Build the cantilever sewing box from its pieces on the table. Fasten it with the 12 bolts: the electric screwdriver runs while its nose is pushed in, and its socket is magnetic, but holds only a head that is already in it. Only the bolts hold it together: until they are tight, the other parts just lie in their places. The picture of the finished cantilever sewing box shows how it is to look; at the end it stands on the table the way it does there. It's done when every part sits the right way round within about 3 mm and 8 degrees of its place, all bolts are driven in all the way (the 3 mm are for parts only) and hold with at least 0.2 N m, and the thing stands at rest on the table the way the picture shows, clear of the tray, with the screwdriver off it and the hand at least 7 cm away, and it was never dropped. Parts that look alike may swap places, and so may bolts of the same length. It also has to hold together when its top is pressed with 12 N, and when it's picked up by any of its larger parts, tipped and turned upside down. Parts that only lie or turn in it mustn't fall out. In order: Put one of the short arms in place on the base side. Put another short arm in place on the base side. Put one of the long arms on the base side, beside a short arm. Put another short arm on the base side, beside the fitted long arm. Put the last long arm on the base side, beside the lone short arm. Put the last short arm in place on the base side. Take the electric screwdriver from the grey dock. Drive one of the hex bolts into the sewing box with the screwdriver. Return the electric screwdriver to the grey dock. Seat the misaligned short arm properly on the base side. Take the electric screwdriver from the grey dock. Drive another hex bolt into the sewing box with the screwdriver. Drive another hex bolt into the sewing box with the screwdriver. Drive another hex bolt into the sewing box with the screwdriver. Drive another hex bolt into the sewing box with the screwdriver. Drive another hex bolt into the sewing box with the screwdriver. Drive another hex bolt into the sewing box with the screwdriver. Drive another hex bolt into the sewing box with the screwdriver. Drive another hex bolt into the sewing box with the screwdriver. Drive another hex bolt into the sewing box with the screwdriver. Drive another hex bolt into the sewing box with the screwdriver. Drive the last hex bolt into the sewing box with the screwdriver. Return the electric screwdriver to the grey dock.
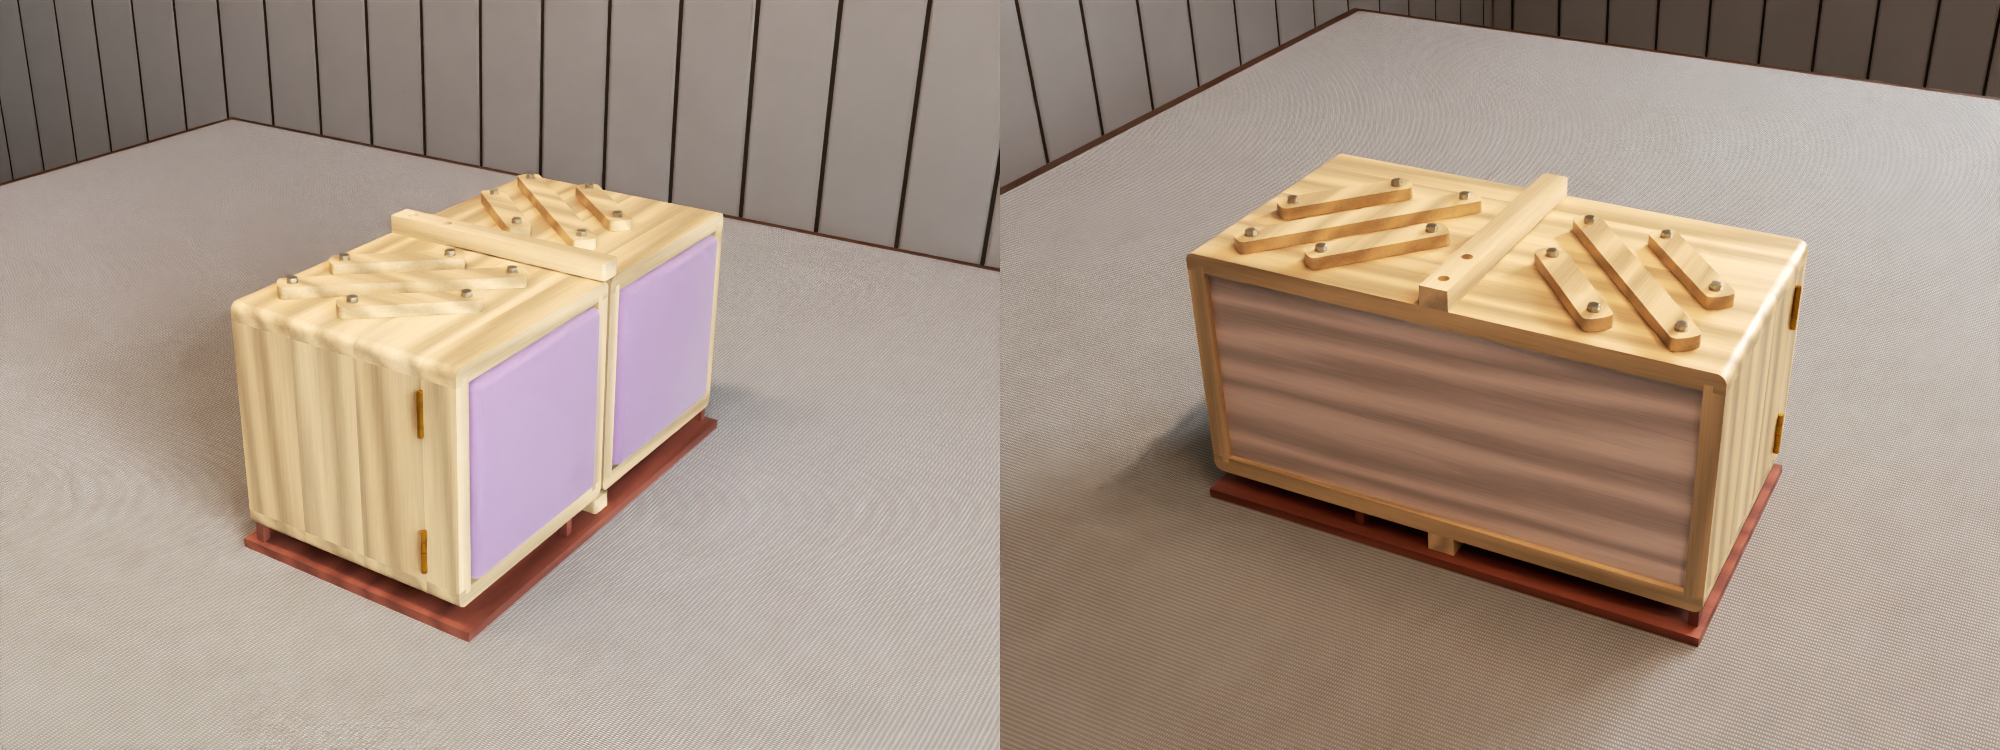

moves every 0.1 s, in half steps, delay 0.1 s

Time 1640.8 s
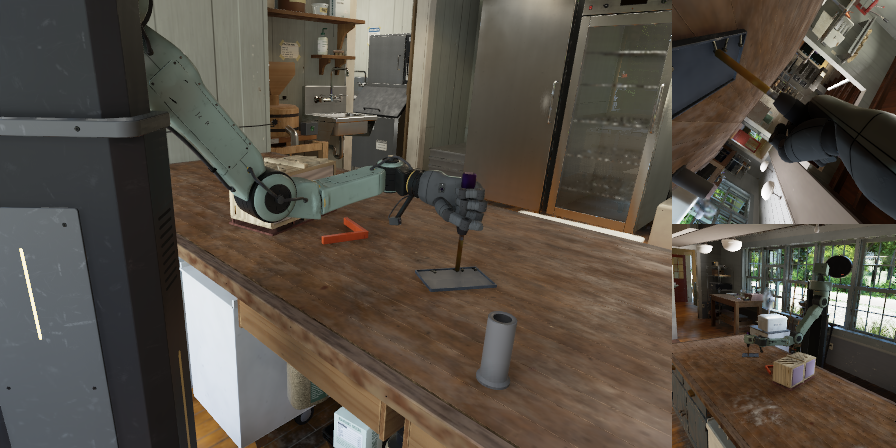C519 R571567461509503400599505509000t544576623i527550577m507549578r487545571e468558461

R491500504500520500500
R490500501500520500500
R491502499502518501500
R493502500502518501500
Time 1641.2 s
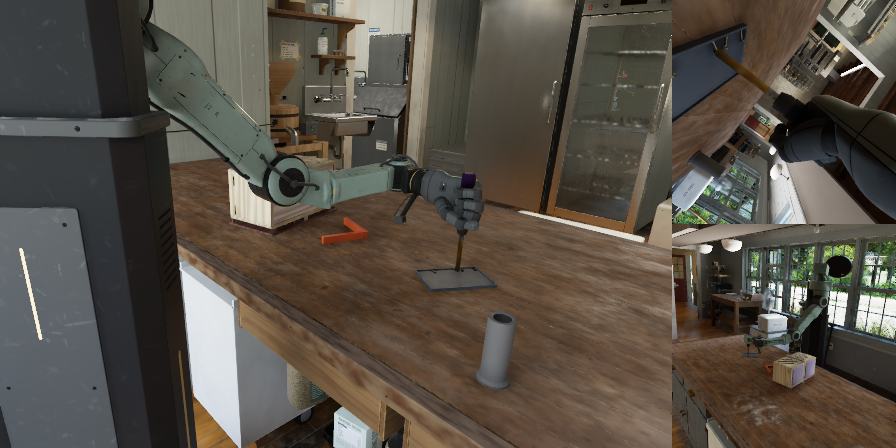C519 R568567461495503400600505495000t544576623i527550577m507548577r487545571e474551466

R493502500500516500500
R494500501500510500500
R497498501500506500500i502507494
hold
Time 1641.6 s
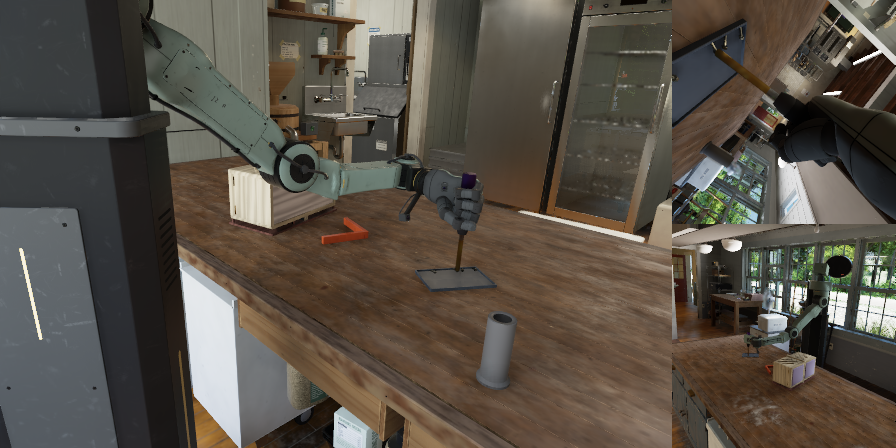C519 R567567461485504401599505485000t544576623i527550577m507548577r487545571e479545470

hold
R500500500m501503497
Ri501507493
hold
Ri500507493
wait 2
Rm499504497
hold
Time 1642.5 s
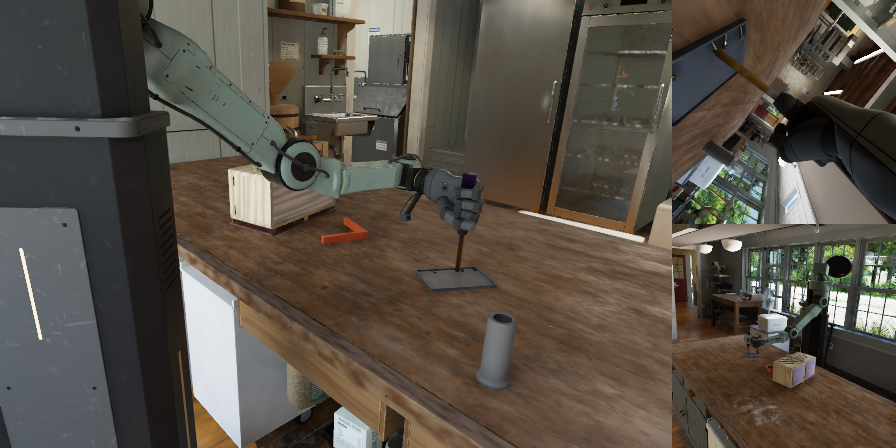C519 R567567461484504401599505485000t544576623i527550577m507548577r487545571e480544470

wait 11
Rm501503497
hold
hold
Rr500502498
hold
hold
Rm499504497
hold
Rr500501498
hold
hold
hold
hold
hold
hold
Ri501507494
hold
hold
Rm501504497
hold
hold
hold
Rr499501499
hold
Rm499503497
hold
Rr500501499
hold
hold
hold
Rr501501498
hold
hold
Ri500507493
hold
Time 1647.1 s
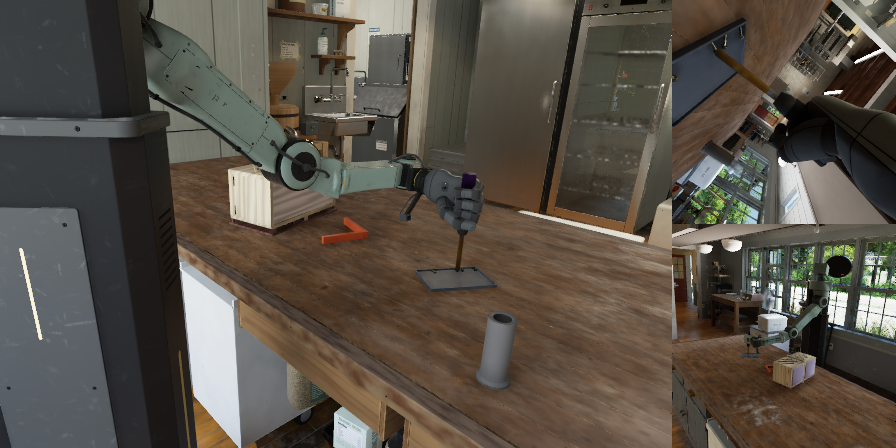C519 R567567461484504401599505485000t544576623i527550577m507548577r487545571e480544470

hold
Ri501507493
Rm501504497
Rr499501499
hold
hold
hold
hold
Rm499504497r500501498
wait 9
Ri501507493r501501498
Rm501503497
hold
hold
hold
hold
Rr499501499
Rm499504497
hold
hold
hold
hold
hold
hold
R502500497
R501500494
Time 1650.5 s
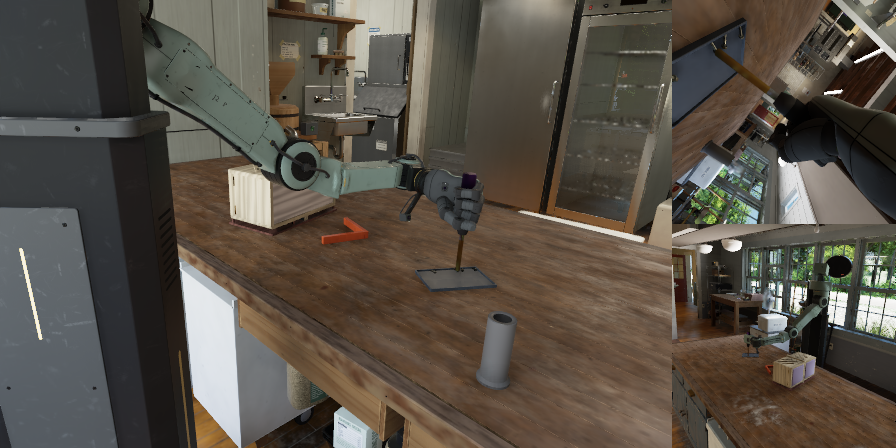C519 R567567461484504401599505485000t544576623i527550577m507548577r486545571e480544470

R499500494500504500500
R497498498499508502500
R497498501499510502500
R497500501500508500500
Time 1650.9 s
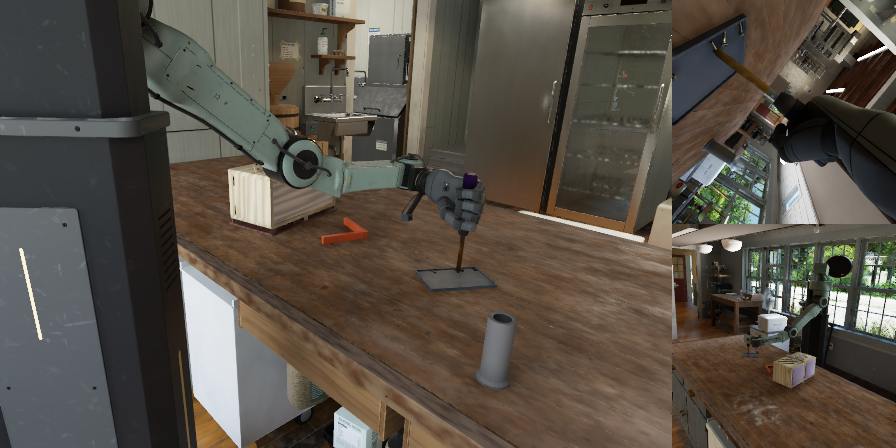C519 R566567460481503402598505482000t544576623i527550577m507548577r486545571e481542471

Rm501504497
hold
hold
Rr501501498
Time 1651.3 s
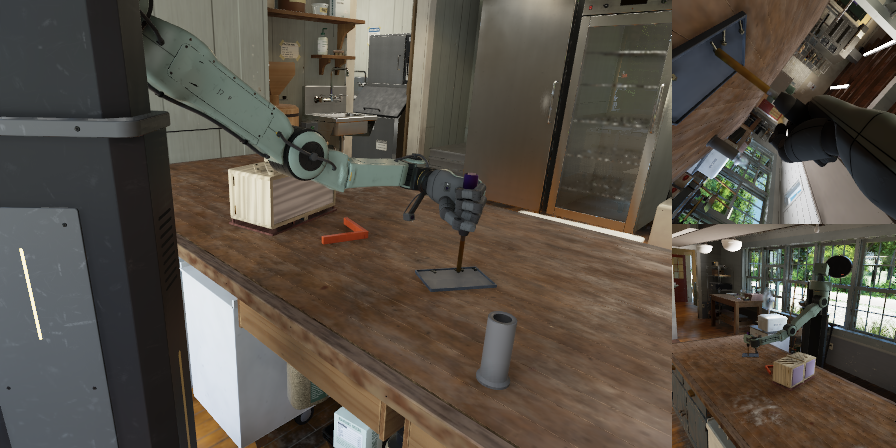C519 R566567460478503403597505478000t544576623i527550577m507548577r486545571e483539472

hold
hold
Rm499504497
hold
Rr499501499
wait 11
Rm501503497
hold
hold
Ri501507494
Rr501501498
hold
Rm499504497
hold
hold
Rr499501498
hold
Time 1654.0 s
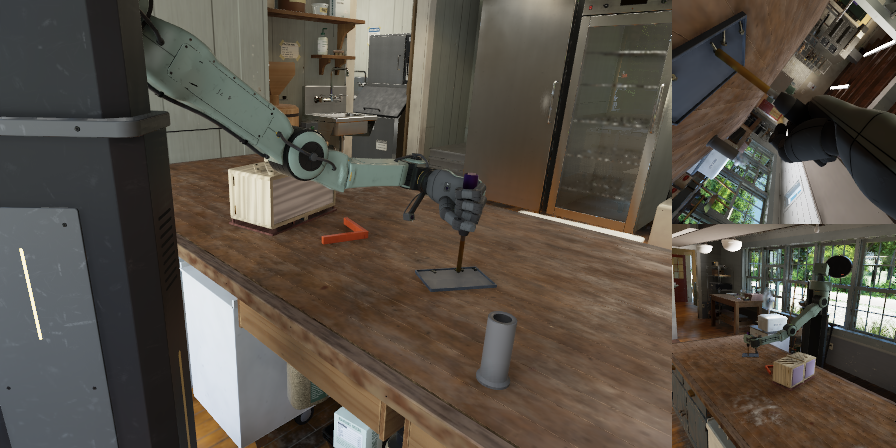C519 R566567460478504403597505478000t544576623i527550577m507548577r487545571e483539472

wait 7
Rr500502499
hold
Rm500503497
Ri500507493
hold
hold
Rr500501498
hold
Ri501507493
hold
Rm501504497
hold
hold
hold
hold
hold
Rm499503497
Ri501507493
hold
hold
hold
hold
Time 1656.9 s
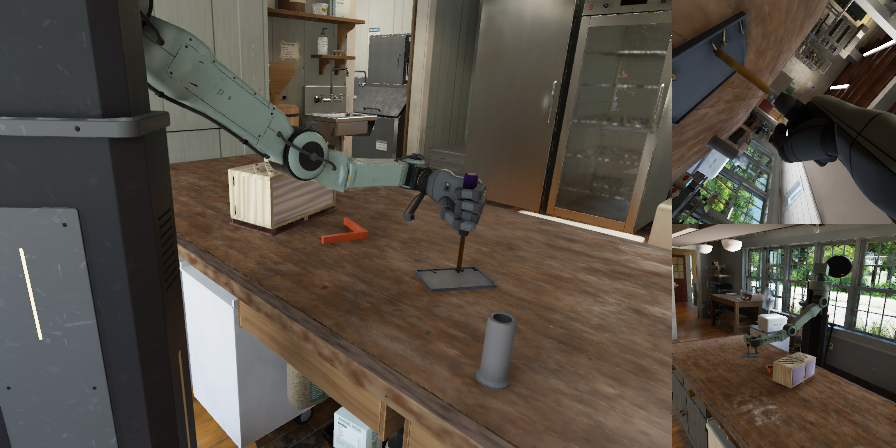C519 R566567460478503403597505478000t544576623i527550577m507548577r487545571e483539472

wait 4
R500498500
R499494502
R501490503500498500500
R504484500500492500500
R508482495502484501500
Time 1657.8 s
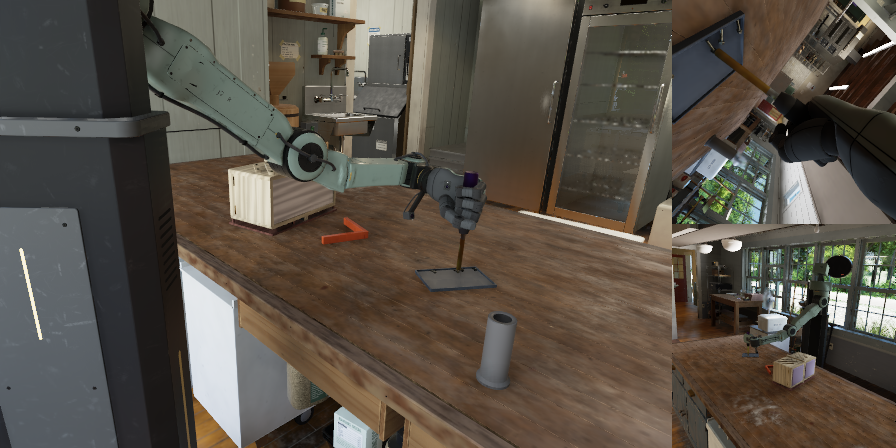C519 R566565461479503402598506480000t544576623i527550577m507548577r487545571e483540472

R511490493503478499500m501504498
R514498492503472499500
R513500494500470500500
R511498497498472499500
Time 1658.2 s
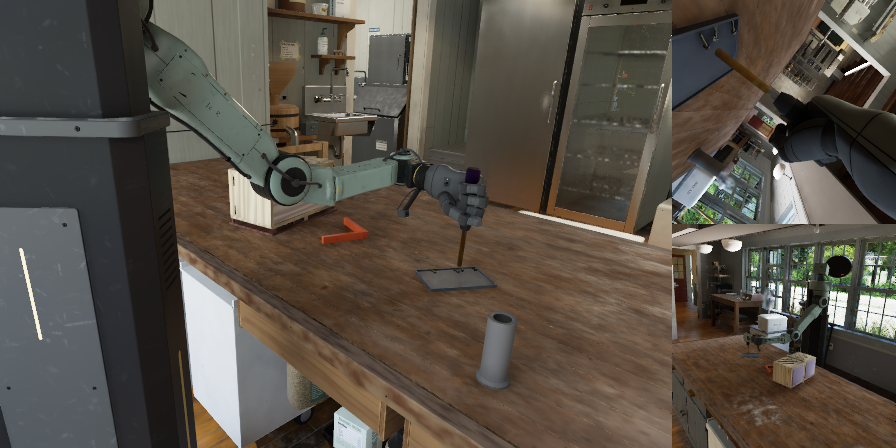C519 R570564459497505400600506498000t544576623i527550577m508549578r487545571e475550466

R507496500498478496500
R504496500498484496500m499503497
hold
hold
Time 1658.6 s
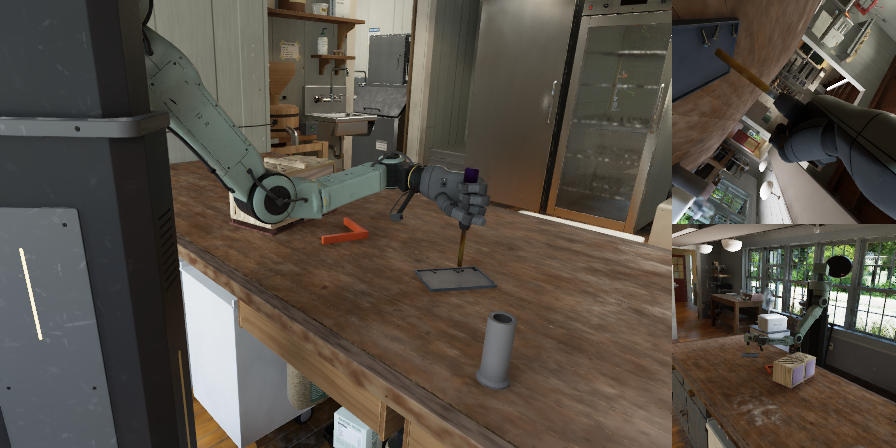C519 R572563460512502401599505512000t544576623i527550577m507548577r487545571e468558461

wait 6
Rr500500498
hold
hold
hold
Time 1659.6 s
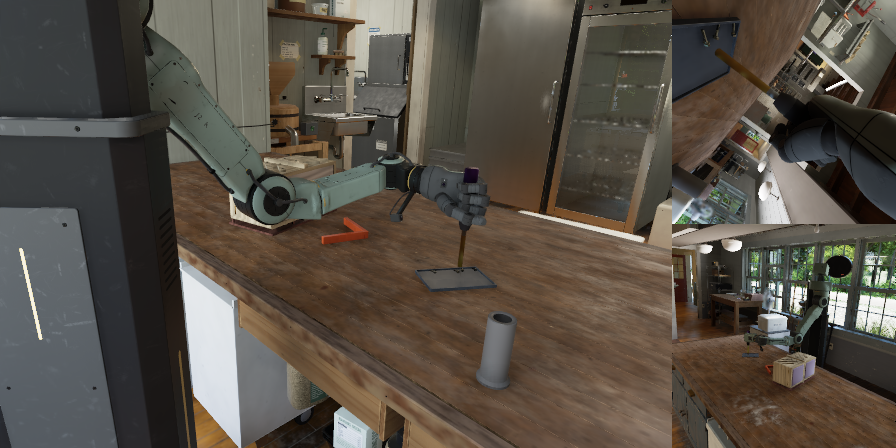C519 R572563460512502401599505512000t544576623i527550577m508548577r487545571e468558460

Rr500501499
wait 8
Rm501504497
hold
hold
Rr500502499
hold
Rm499503497
hold
Rr499501498
hold
hold
hold
hold
hold
Rr500501498
hold
Ri501507494
Rr501501499
hold
hold
hold
R500500500
R500502500
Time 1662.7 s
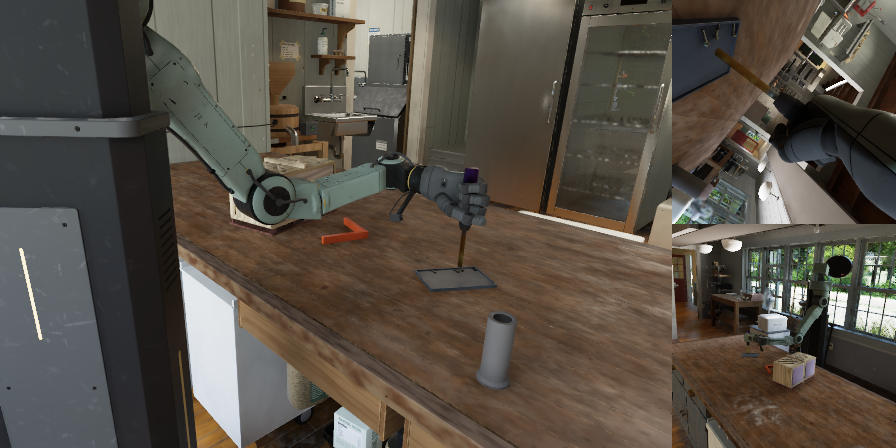C519 R572563460512502401599505512000t544576623i527550577m507548577r487545571e468558460

R500504500
R499508502r499501498
R499510502502500501500m500504498
R498510499
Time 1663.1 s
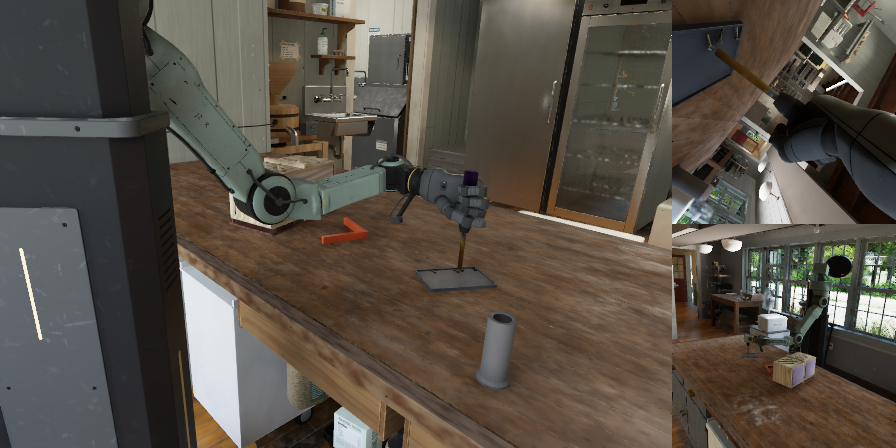C519 R572565460512502401599505512000t544576623i527550577m507548577r487545571e468558460

R498506499
R498504499
R500502500i501507493
R500504500
Rm500503497
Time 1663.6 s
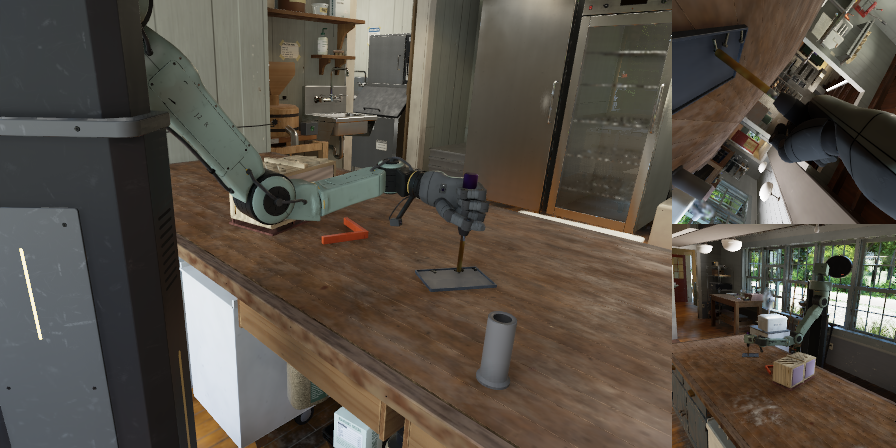C519 R572567460512503401599505512000t544576623i527550577m507549578r486545571e468558460

Rr500502499
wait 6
Rr500501498
hold
hold
hold
Ri500507493
R500502500500500500500
hold
hold
R497502501
R497502501500502500500i501507493
